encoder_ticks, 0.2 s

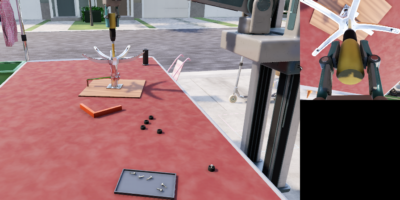R joints 15 101 111 111 0 -101 56, 696 -168 331, 1 1 -100, 95 33 1, 34. Torso joints 694. Base. Camera 783 1169 456, -19 -91 -36, -98 20 0
2216,3202,111,111,2053,894,2689,34,694,0,0,2048

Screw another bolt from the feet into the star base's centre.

2215,3202,111,111,2053,894,2689,20,694,0,0,2048
